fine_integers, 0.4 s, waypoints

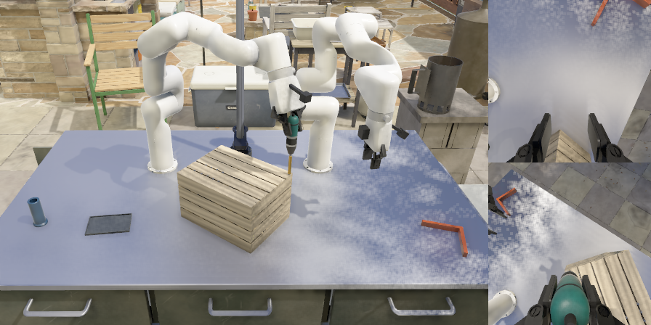R 407 162 371, 35 24 -91, 57 -82 0, 34. L 401 431 249, 0 0 -100, 98 17 0, 50. Camera 1581 5 976, -85 1 -53, 1 100 0
40707,16191,37051,-28134,-8863,-6269,3379,40119,43071,24910,20188,24050,-2,5041

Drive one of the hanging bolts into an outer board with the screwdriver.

40713,16141,36276,-28119,-8745,-6338,0,40123,43020,24962,20193,24049,81,5041
